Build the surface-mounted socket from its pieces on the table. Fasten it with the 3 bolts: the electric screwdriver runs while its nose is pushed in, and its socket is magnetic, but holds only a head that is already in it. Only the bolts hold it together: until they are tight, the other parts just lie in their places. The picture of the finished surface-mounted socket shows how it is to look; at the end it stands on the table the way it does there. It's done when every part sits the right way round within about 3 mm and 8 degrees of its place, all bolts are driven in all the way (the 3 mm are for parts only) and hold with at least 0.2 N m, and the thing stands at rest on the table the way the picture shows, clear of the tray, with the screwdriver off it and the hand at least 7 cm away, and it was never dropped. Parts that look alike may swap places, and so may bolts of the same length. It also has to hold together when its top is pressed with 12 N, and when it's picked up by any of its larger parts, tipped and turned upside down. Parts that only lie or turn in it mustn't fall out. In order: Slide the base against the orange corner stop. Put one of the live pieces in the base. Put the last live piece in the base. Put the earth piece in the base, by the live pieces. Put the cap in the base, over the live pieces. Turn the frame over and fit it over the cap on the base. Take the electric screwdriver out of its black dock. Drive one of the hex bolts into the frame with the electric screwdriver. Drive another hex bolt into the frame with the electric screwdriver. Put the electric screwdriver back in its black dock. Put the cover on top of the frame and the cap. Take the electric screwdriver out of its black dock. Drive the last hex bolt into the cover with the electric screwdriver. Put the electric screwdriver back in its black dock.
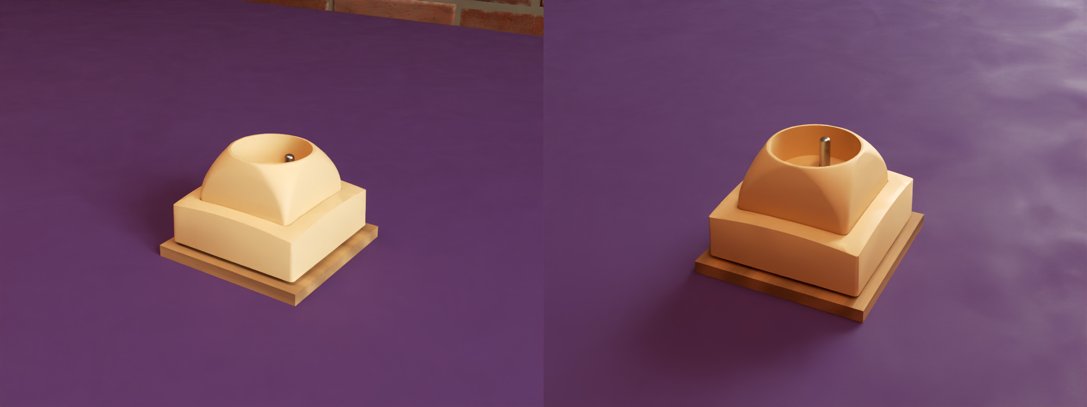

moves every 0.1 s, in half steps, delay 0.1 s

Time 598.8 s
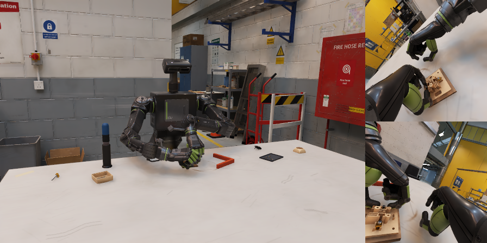C511 R516610544566574514575438477004t518532607i518562608m506543574r490540566l478539560e429594604 L514615569506599491473510596005t518467606i519439608m507456574r490460566l479461560e565586643

R510442509501500504500 L510468509e513482500
R514422514502500506500 L523458515501502502500
R517406517503500507500 L541448523i499499500
R518400519503500507500t500499500 L557446532503504501500
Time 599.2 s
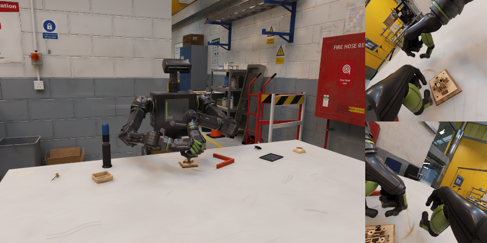C511 R519595546563576515577441476006t518532607i518563608m506543574r490540566l478539560e427588601 L519607572506599492474510596005t518468606i518439608m507456574r490460566l479461560e570582644

R517398517503500507500e501444478 L566442535503506501500
R515398518503498507500 L573440537503506501500
R518402519505498507500 L576440538503504501500e564472534
R525408523505500507500 L577440540503504501500
